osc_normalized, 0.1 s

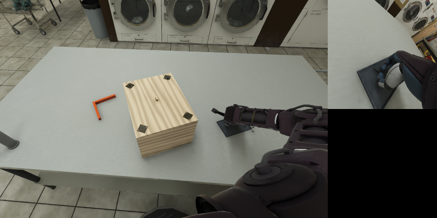R 371 -527 12, 0 0 -100, 35 -94 0, 3, tips 14 28 91, 15 51 92, 5 36 62, -8 34 55, -18 33 50. Base. Head -26 51. Camera 118 -37 683, 56 -27 -78, -44 -90 0

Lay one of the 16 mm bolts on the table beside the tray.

[0.006, 0.001, -0.002, 0.000, 0.000, 0.000, 0.94, 0.000, 0.000, 0.000, 0.000, 0.000, 0.000, 0.000, 0.000, 0.000, 0.000, 0.000, 0.000, 0.000, 0.000, 0.000, 0.000, 0.000, 0.000, 0.000, 0.000]
